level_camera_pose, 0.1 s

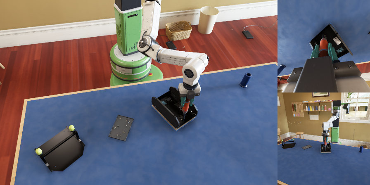R 242 888 706, 3 100 -4, -99 2 -10, 30. Base. Camera 1819, 0 75 66, 100 0 0
R561722427503600496401502490030 B500500500

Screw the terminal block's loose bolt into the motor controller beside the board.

R560723427500600499400500490000
